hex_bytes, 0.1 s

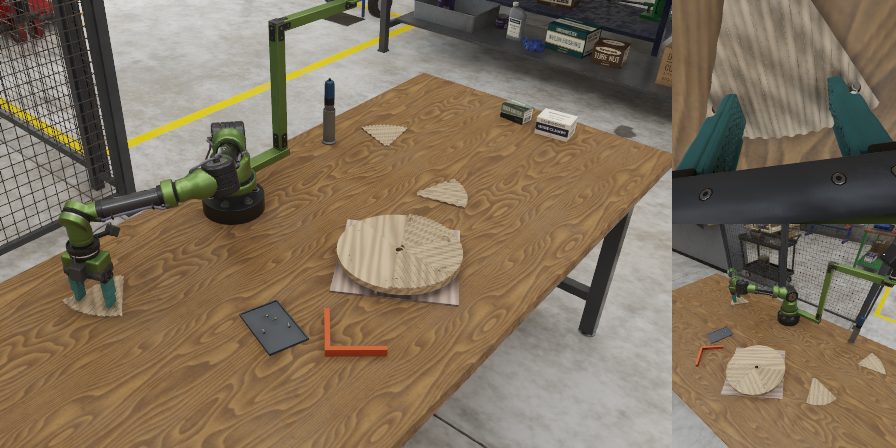R -529 1057 1229, 1 100 -1, 95 -1 -30, 68. Camera 1079, 1 57 82, 100 -2 0

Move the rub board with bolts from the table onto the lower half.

8008008008008008002A8
